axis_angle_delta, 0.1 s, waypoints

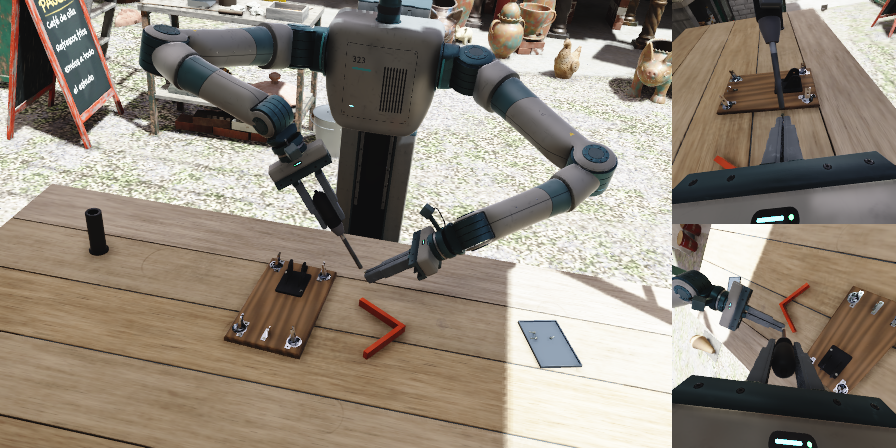R 596 -25 232, 1 55 -84, 30 -80 -52, 33. L 597 79 97, 0 -78 -63, -100 0 1, 2. Base. Camera 1760 149 982, -83 -12 -54, -19 98 8

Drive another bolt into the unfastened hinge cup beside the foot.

right position: -0.1 0.0 0.1; rotation: 0.93 -0.37 0.02 0.1; gripper: 2.3
left position: 0.0 -0.5 0.1; rotation: -0.82 -0.57 -0.08 0.5; gripper: 0.0
base: -0.1 0.0 0.0
